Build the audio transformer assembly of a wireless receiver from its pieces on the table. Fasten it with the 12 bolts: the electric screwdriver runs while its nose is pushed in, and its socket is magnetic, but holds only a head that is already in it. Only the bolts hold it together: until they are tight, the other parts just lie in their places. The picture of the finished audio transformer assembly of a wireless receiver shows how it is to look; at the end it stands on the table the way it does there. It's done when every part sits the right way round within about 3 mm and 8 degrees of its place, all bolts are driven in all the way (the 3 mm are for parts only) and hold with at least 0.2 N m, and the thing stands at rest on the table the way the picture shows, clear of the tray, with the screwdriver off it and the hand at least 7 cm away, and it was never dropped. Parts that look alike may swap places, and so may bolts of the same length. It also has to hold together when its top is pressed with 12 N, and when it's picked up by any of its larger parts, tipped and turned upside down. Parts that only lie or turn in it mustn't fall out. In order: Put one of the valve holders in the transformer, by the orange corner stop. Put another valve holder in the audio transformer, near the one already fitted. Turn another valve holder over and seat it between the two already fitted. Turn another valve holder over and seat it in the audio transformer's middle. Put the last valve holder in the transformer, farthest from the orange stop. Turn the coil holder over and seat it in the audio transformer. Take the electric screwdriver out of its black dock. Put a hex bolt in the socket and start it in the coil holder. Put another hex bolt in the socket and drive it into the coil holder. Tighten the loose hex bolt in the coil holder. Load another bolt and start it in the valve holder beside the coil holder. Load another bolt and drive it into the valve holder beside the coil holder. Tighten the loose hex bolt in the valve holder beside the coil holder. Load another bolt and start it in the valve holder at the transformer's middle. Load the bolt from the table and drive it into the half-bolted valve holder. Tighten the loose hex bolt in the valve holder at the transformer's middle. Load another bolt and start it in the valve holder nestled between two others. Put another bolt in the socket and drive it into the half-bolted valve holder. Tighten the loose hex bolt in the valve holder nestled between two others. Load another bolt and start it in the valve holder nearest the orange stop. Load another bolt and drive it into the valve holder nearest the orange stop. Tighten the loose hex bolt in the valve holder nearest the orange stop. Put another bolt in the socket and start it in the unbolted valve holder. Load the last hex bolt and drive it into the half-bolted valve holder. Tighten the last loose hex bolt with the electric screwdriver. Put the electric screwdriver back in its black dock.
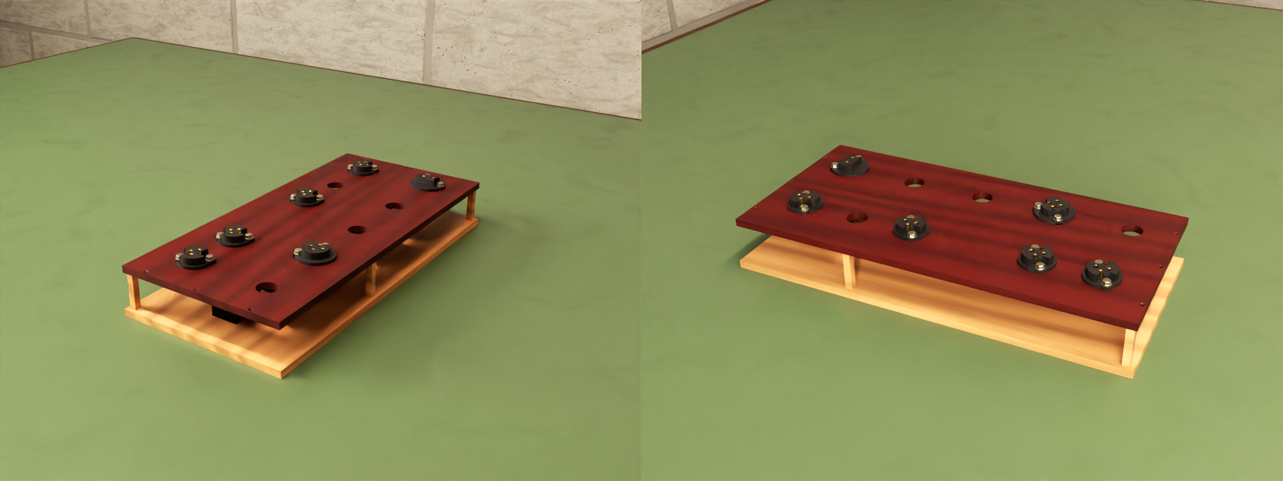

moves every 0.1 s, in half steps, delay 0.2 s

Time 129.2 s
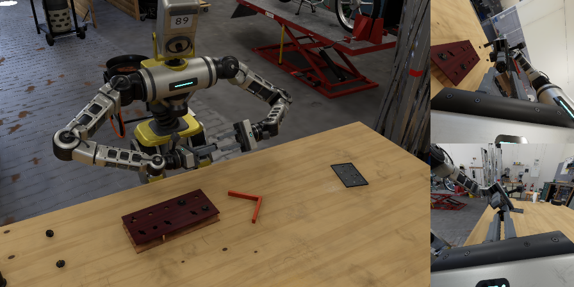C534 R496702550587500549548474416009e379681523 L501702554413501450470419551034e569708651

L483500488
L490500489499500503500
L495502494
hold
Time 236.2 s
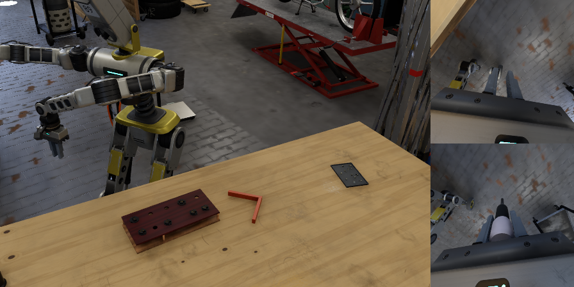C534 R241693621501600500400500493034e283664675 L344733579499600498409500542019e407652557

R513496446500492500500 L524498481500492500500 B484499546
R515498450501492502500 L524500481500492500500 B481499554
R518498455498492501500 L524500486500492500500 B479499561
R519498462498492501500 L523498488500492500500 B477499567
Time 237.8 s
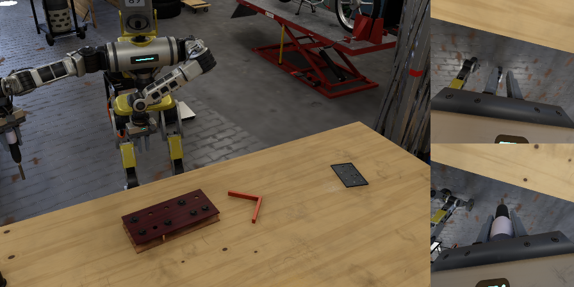C534 R330693535500600500444500417034e315664601 L427733590500600498411499454019e486649618

R461500520499508498500 L475500495499508498500 B489500532
R457498522499508498500 L473500496497508499500 B492500522
R454498523500510500500 L470500495500508500500 B496500511
R453498522502510499500 L470500493500508500500 B500500505
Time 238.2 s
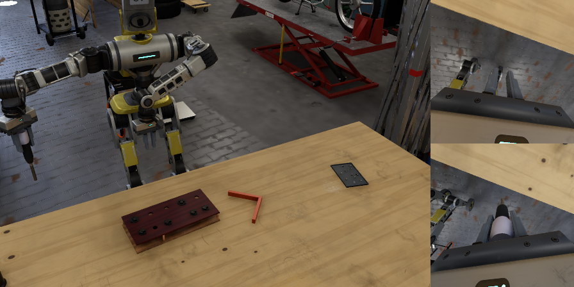C534 R339693535500600500450500414034e319665599 L431733596501600499414500449019e487650632

R463500516 L478500496500506500500 B503500509
R493498504 L497500499 B507500519
R524496490499496503500 L515500504500496500500 B510500530
R544498480499492503500 L527502504500492500500 B513501539
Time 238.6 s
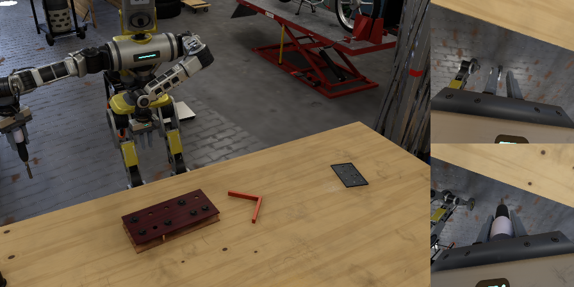C534 R334693536501600500447501415034e316664602 L429733596501600499413500450019e484651633

R546498479500492500500 L528500506501492502500 B515501548
R546498484500492500500 L526500507501492502500 B518501556
R545498486500492500500 L524500508500492500500 B521501562
R539498489500494500500 L521500507500494500500 B523501568
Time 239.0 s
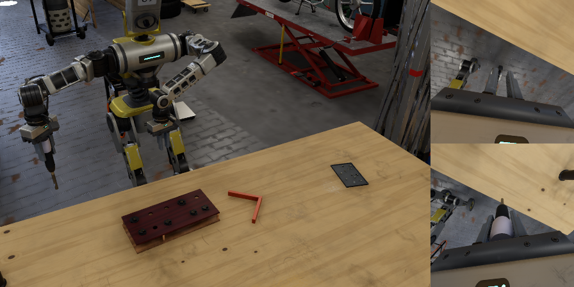C534 R366693520501600500463501407034e334665583 L449733595501600499423500436019e496650638

R535498494500494500500e522492491 L517500507500494500500 B524502573
R530498498498494501500 L513500509 B525502577
R527498500 L512500510500496500500 B526502579
R518498500500498500500 L508502507 B526502580
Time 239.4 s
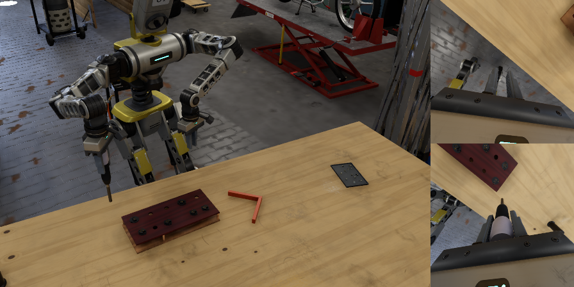C534 R411693506500600501485501401034e370664559 L474733598501600499440500420019e513649651

R509496500 L504498503500498500500 B526502579
B526502578
R496498500 B525502575
R490498498 L496500497500502500500 B523501570
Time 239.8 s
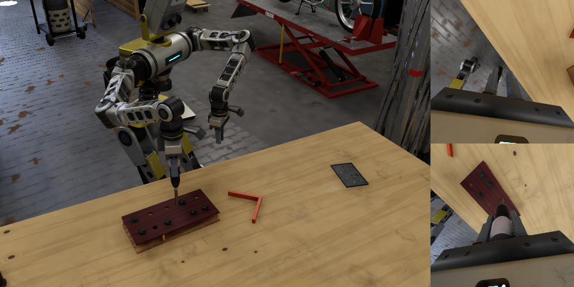C534 R472693503500600501515501401034e412664543 L505733609501600500466500406019e527648668

R482496496499502498500 L494500492500504500500 B521501564
R473496491499504498500 L489500487500504500500 B519501558
R470498488500506500500 L491500487500506500500 B517501551
R467498488500506500500 L490500485500506500500 B514501543
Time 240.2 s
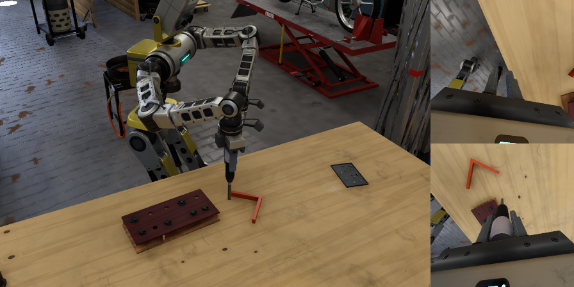C534 R512693510501600500534500406034e448664538 L525733620501600500484500401019e535648684

R461498484500508500500 L488498481500506500500 B511500533
R456498480500508500500 L486498476499508498500 B508500523
R452498475500508500500 L487500473499508498500 B504500513
R452498475500508500500 L487500473500510500500 B502500503
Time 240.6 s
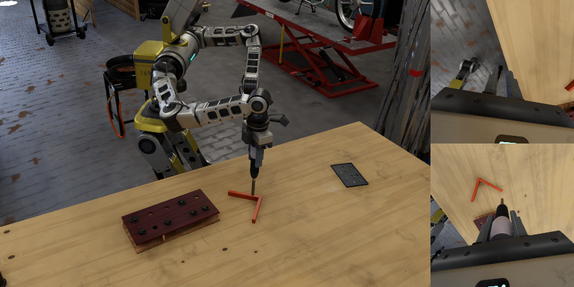C534 R529693514500600500540500408034e465664537 L533733626501600500492500400019e537649692

R450496476500510500500 L485498474500510500500 B503500493
R450498476502510499500e459502494 L484500472500508500500 B506500483
R451500478502510499500 L487502473500508500500 B509500473
R450498480501508502500 L485500474500510500500 B512499464
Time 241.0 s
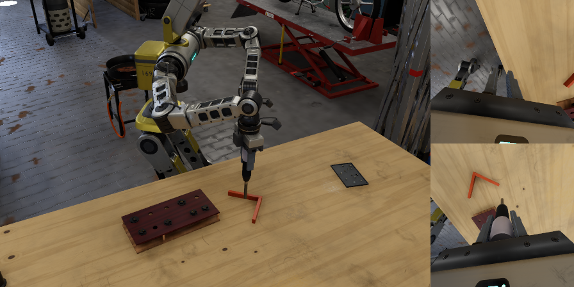C534 R522693510500600500535500406034e459663535 L532733621501600499486500401019e536651688

R449496483500508500500 L483498475500510500500 B516499455
R450498485500508500500 L485500479500508500500 B519499447
R454498489500508500500e464500505 L486500480500508500500 B521499439
R459498494500508500500 L484500486500506500500 B523499433
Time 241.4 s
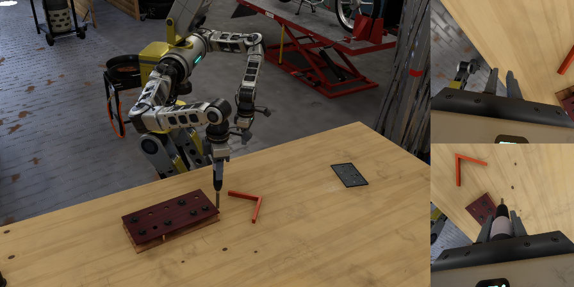C534 R495693496501600500516500401034e441663533 L528733603501600500466500406019e540653672

R462498495501508502500 L484500486499506498500 B524499428
R470498497 L487498488499506498500 B526498424
R476500501500504500500 L489500492500504500500 B527498422
R480500501 L490500494500502500500 B527498420
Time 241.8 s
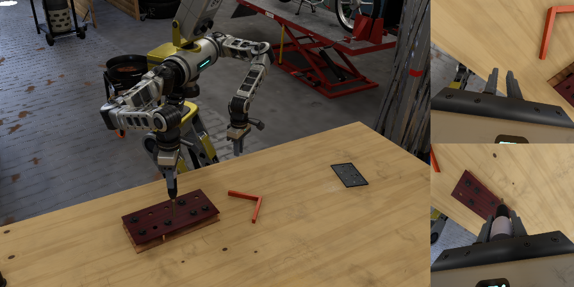C534 R460693488500600501489501401034e418662537 L519733582501600499443500418019e546654648

R486498503 L492500497500502500500 B527498420
B527498421
R500498500 B526498423
R508498498 L504500500 B525498427
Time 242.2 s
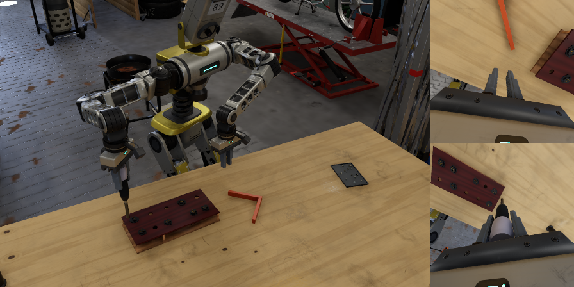C534 R424693487501600500464500407034e396661547 L506733563501600499424500435019e548655620

R513496496 L508500503500498500500 B523498432
R521496492500496500500 L513500503500496500500 B521499437
R525498487500494500500 L515500504500496500500 B519499444
R529498486500494500500 L520500504498494501500 B516499452
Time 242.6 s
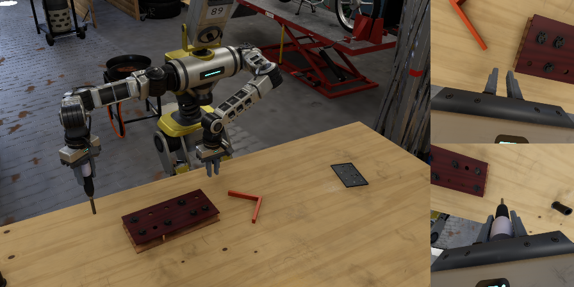C534 R398693492501600500445501416034e382661557 L494733550501600499412500452019e547655596

R535498480500494500500 L523500502498492501500 B513499461
R538498477498494501500 L523498502500492500500 B510500470
R541498475498492501500 L526498503500492500500 B507500480
R545496473500490500500e524500468 L529500504500492500500 B504500490
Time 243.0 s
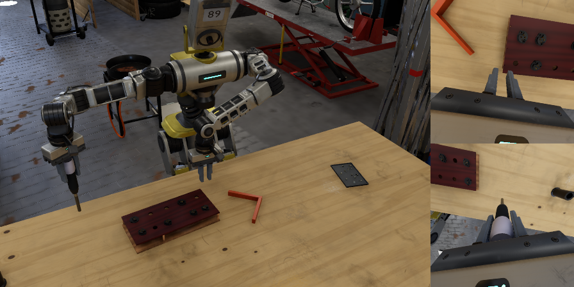C534 R388693494501600500438501422034e376663561 L488733543501600498408500460019e546654580

R543496474500492500500 L530500503500492500500
R538498478500494500500 L526502503500494500500
R526500485500494500500 L516500501500496500500
R512498492 L507498501
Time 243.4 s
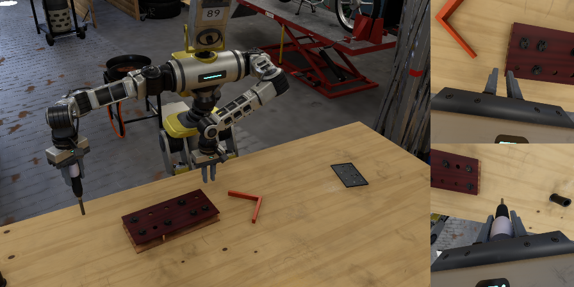C534 R394693490501600500441500420034e379663557 L492733542501600499410500457019e549652577

R505498497 L503500501500498500500
hold
R500498500
hold
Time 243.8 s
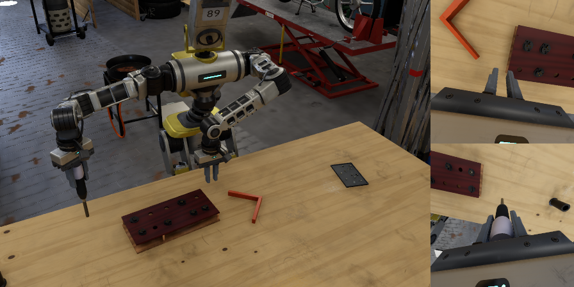C534 R396693488501600500442500418034e382664554 L494733542501600498410500456019e551652577

hold
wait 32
L504500500500500500490
L513502503500502500500
L529504508500506500500
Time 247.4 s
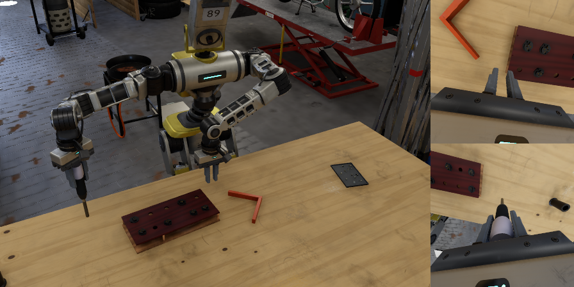C534 R396693488501600500442500418034e382664554 L494733542501600498410500456019e551652577

L548504512500510500500
L568506515500512500500
L584510520500516500500
L595512524500518500500
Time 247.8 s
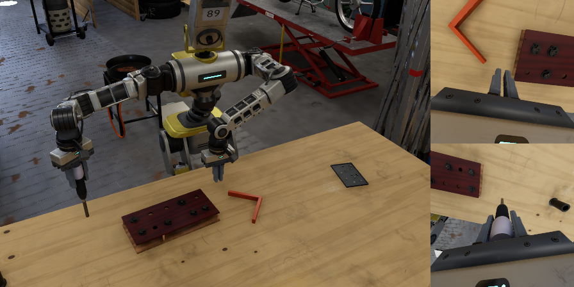C534 R396693488501600500442500418034e382664554 L502734544501600498408500461007e557651578

L600510526502518499500
L600508526502518499500
L602508525502520499500
L603508527500520500500
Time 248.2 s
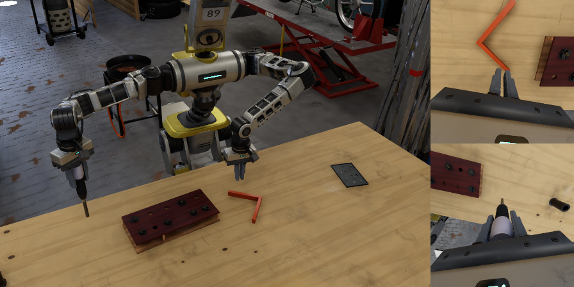C534 R396693488501600500442500418034e382664554 L522736549500600499404500473007e573650585

L602508525500520500500e566494556
L602508525502518499500
L603510527502518499500
L604512528502520499500
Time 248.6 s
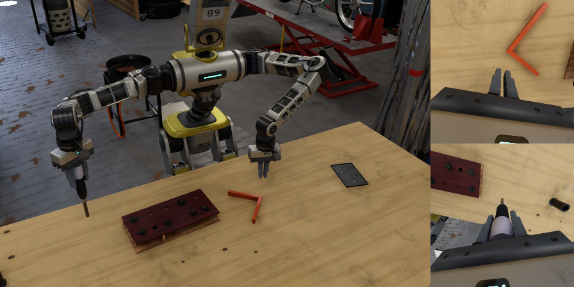C534 R396693488501600500442500418034e382664554 L545738554500600499401500488007e590649597

L604508528500520500500
L604506528500518500500e548518577
L603506527500518500500
L601508528502520499500
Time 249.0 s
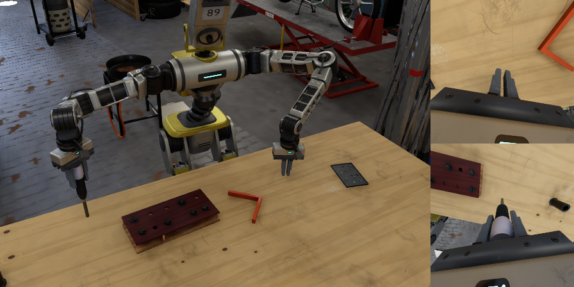C534 R396693488501600500442501418034e381663554 L567740561500600499400500502007e602650612

L598506527501520497500
L599508528500520500500e522526563
L604512528500520500500
L606514529500520500500
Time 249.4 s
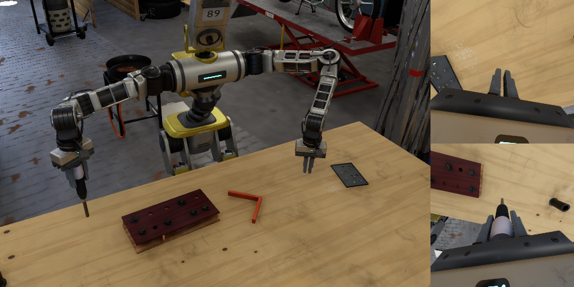C534 R396693488501600500442500418034e382664554 L589741567500600499401500517007e609654627

L604514528500520500500
L601514528502518499500
L593514525501518497500
L584518520499518498500
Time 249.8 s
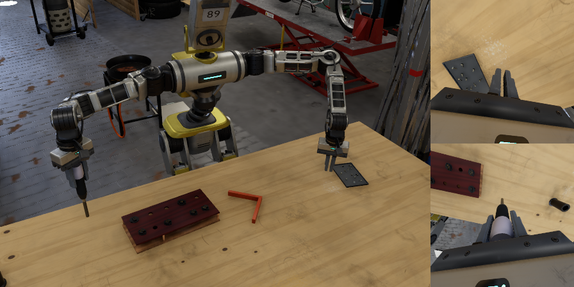C534 R396693488501600500442500418034e382665554 L612745573499600500405499531007e612659638

L571524516500514500500
L553530512500510500500
L530532507
L513532504499502498500
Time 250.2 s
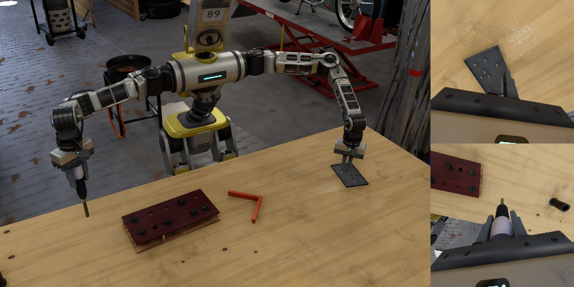C534 R396693488501600500442500418034e382665554 L627748577499600500409499541007e612662640

L504526503
L501516502
L500508500
hold
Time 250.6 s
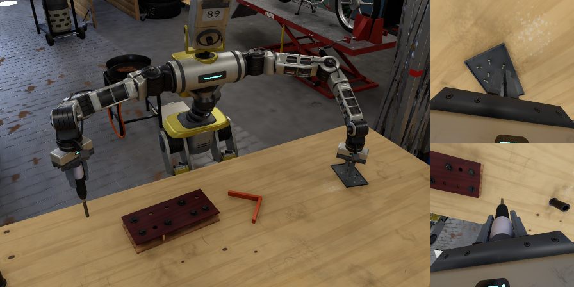C534 R396693488501600500442500418034e382665554 L632755579500600500410500543007e612665639

hold
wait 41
L500500500500502500500
L500502500500506500500
L500506500500508500500
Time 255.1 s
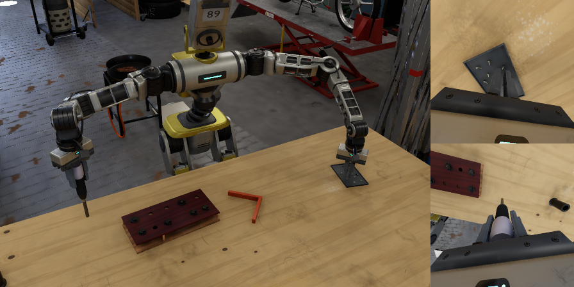C534 R396693488501600500442500418034e382665554 L632756578500600500410500543007e612666638

L502512499500510500500
L501512497
L500510500500504500500
L500506500
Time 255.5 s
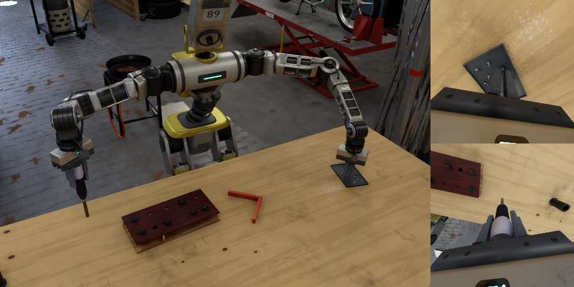C534 R396693488501600500442500418034e382665554 L632757578500600500412500548007e612666638

hold
L500500500
hold
hold
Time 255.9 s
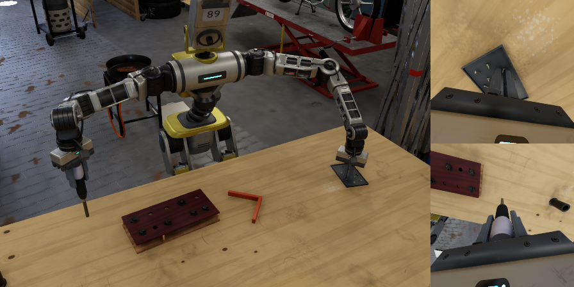C534 R396693488501600500442500418034e382665554 L632759578500600500413500550007e612667637

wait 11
L500502500
hold
L500504500
hold
L500504500
hold
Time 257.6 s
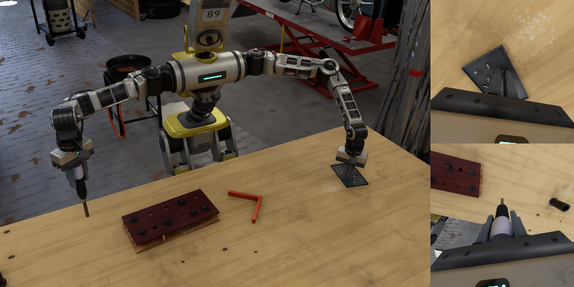C534 R396693488501600500442500418034e382665554 L632759578500600500413500550007e612667637

L498506501
hold
L500500500
hold
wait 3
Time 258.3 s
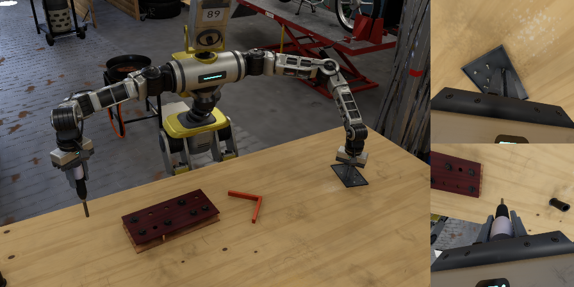C534 R396693488501600500442500418034e382665554 L632759578500600500413500550007e612667637

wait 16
L500500500500500500493
hold
hold
R508500503 L498498501
R519500506 L497492499
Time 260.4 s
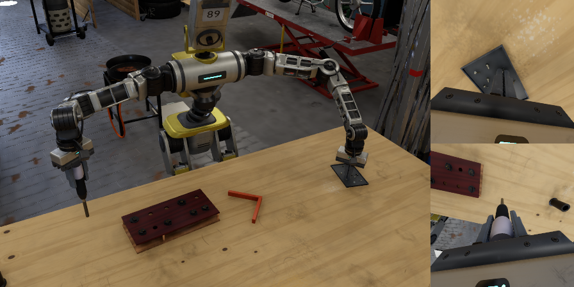C534 R396693488501600500442500418034e382665554 L632759578500600500413500550002e612667637

R537500511 L497480499501500502500
R555498517 L492468497499500503500
R571496525 L476460492497504508500
R581496533 L455458487494506514500
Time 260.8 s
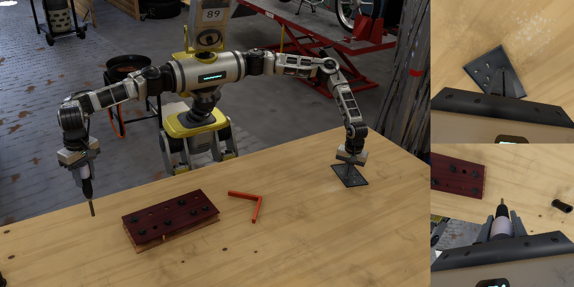C534 R402693490500600500442500418034e382665554 L631756578500600500413500550002e612667637

R589494534 L436466476489510519500
R595492533 L421478468488512524500
R598494534 L408488459485514528500
R596498535e524494477 L401492454482514531500
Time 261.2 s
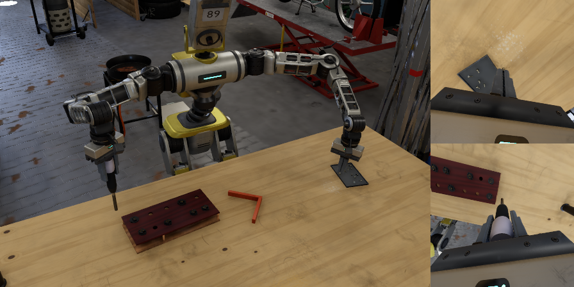C534 R420693497500600500442500418034e383666553 L620748574489599494417494555002e613664641

R596498535e526484476 L396490454480516532500
R598496536e530478471 L396488454479516530500
R601498536e538476468 L394488455479514529500
R601496536e544476467 L396484454479512529500
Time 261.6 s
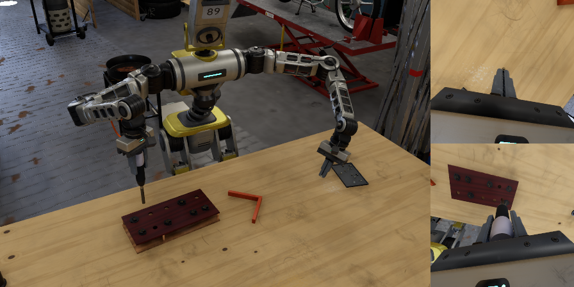C534 R441692504500600500442500418034e388665547 L598746564465592484426484565002e612665639

R597496536e548474467 L398486457477512530500e496530484
R595500537 L399492459477512530500
R596496535e562480467 L401492463476512528500
R598494534e568472470 L400486461473512527500
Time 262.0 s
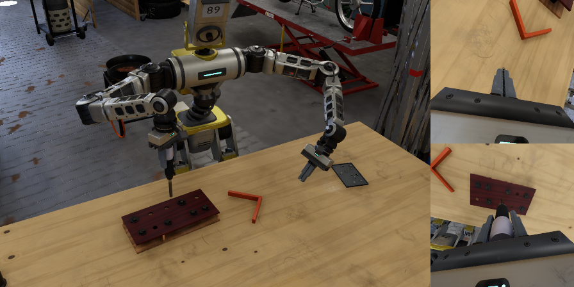C534 R462692512500600500442500418034e398660540 L576743554445579474437480575002e611669634

R597496532 L398488462474510529500e487542475
R598496529 L396482458474510529500
R598498531 L397480455473508527500
R600502535 L398488457472508525500
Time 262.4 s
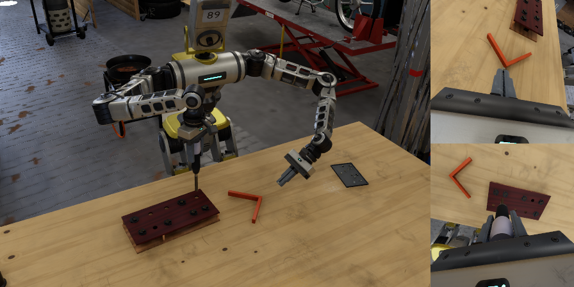C534 R484691520500600500442500418034e413656533 L553740545427560466448484584002e609679630

R596500535 L402490460471506526500
R585498536 L405490463472506525500
R567500527 L416488466476504523500
R551504517 L427486472480502519500
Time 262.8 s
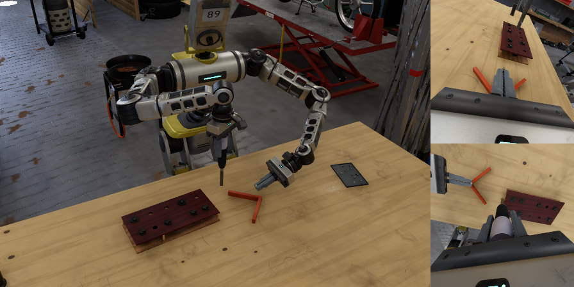C534 R505692527500600500442500418034e432654529 L531738536416537461455492589002e602691622

R531508509 L447490480484502513500
R516506505 L466492486488500508500
R505502502 L481496494496500504500e490506494
hold
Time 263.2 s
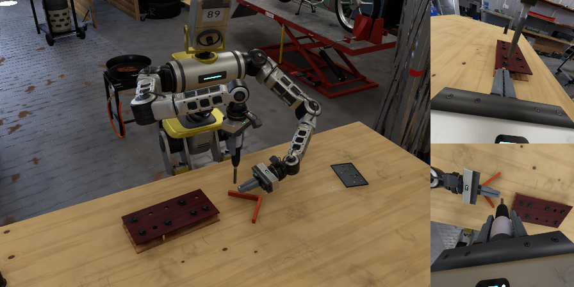C534 R515693531500600500442500418034e444653529 L517735530411521459458500591002e593703617

hold
hold
hold
hold
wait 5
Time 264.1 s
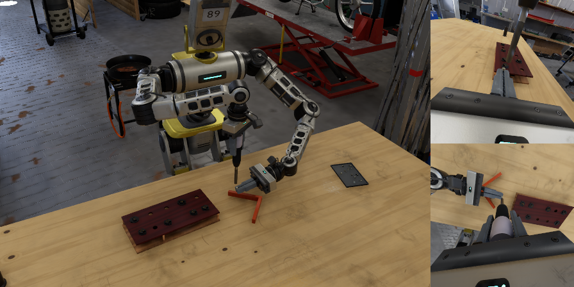C534 R515694531501600500442500418034e444654529 L516735530411519459458500591002e591703616

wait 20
L500498500
L498494501
L496490502
L493488504
L494486505
L497484504
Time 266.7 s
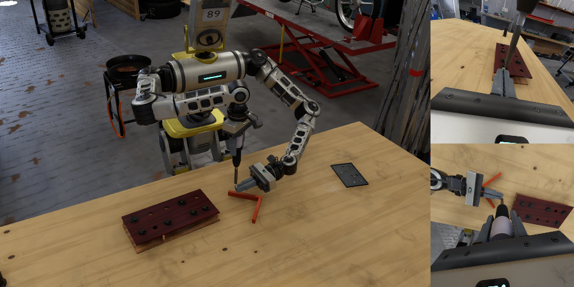C534 R515694531501600500442500418034e444654529 L515733530411519459458500591002e592703616

L498484501
L500486500
L500482500
L500484500
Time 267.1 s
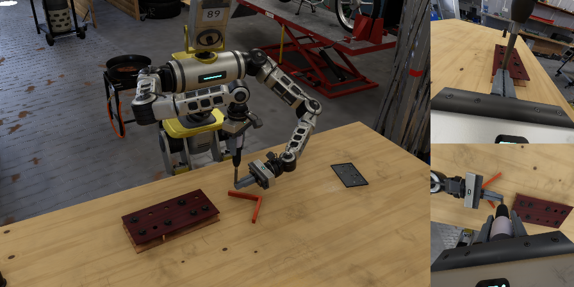C534 R515693531501600500442500418034e444653529 L515731531411520459458500591002e593701617

L499488498
hold
L498496501
L498502501
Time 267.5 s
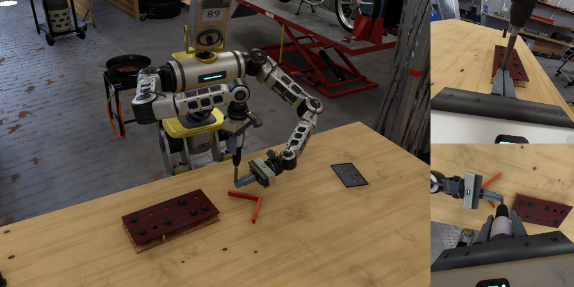C534 R515693531500600500442500418034e444653530 L515729530411520459458500591001e594700616

L498506501
L497504499
hold
hold
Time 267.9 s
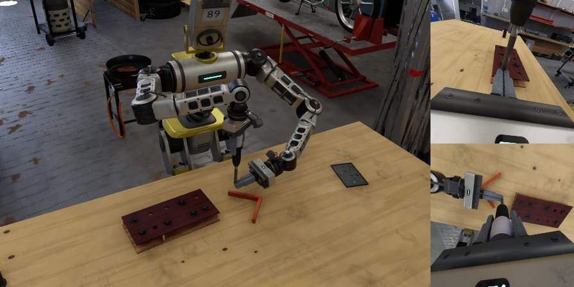C534 R515693531500600500442500418034e444653530 L515730530411519459458500591001e593701616

hold
hold
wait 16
L498500501500500500516
hold
